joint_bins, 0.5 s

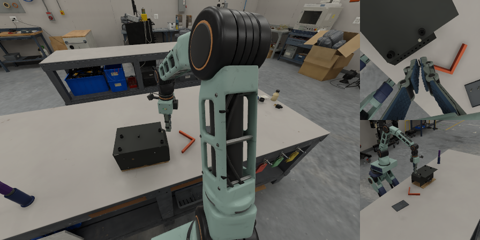R joints 14 22 17 101 -7 58 -60, 506 -1 204, 0 0 -100, 91 -41 0, 6. Torso joints 305. Base. Camera 0 107 691, 72 -25 -65, -32 -95 0

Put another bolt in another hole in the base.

124 134 148 131 117 124 67 0 128 128 128 128
